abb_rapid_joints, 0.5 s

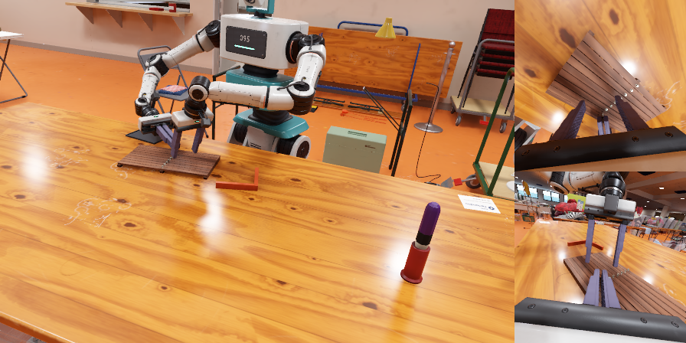R joints 47 45 -76 88 -33 34 -98, 478 -16 47, 16 94 -28, 99 -17 0, 6. L joints 68 29 -74 85 -94 78 132, 491 51 49, -6 -37 -93, 99 -17 0, 71. Torso joints 317. Base. Camera 1262 975 570, -71 -55 -44, -64 77 7
T_ROB_R: MoveAbsJ [46.5,44.8,-76.2,88.2,-32.9,34.0,-98.4], vmax, fine, tool0;
T_ROB_R: g_MoveTo 5.9;
T_ROB_L: MoveAbsJ [67.5,28.9,-73.7,85.2,-93.8,78.3,131.9], vmax, fine, tool0;
T_ROB_L: g_MoveTo 70.8;
Set_torso [317.5];
Set_base [0.0,0.0,0.0];

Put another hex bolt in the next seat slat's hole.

T_ROB_R: MoveAbsJ [45.9,44.4,-75.9,87.4,-32.8,34.3,-99.2], vmax, fine, tool0;
T_ROB_R: g_MoveTo 0.0;
T_ROB_L: MoveAbsJ [67.6,28.9,-73.7,85.3,-93.8,78.3,131.9], vmax, fine, tool0;
